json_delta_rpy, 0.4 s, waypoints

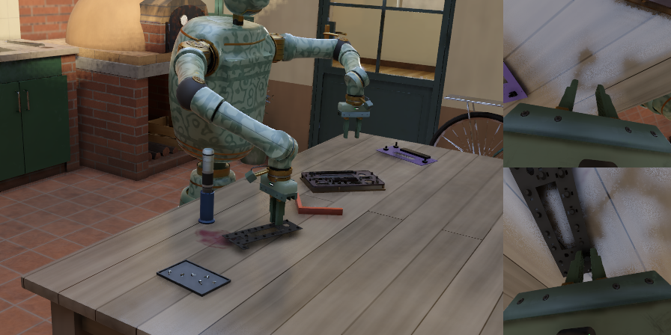R 535 -436 31, 0 0 -100, -93 37 0, 14. L 426 286 111, 0 1 -100, -70 -72 0, 34. Base. Camera 1328 -1839 692, -51 81 -30, 84 54 5

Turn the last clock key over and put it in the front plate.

{"right": {"position": {"x": 0.7, "y": 10.2, "z": 79.8}, "rotation": {"roll": 2.7, "pitch": -0.7, "yaw": -3.8}, "grip": 0.08}, "left": {"position": {"x": -0.2, "y": 0.2, "z": 0.1}, "rotation": {"roll": -0.1, "pitch": 0.0, "yaw": 0.0}}}
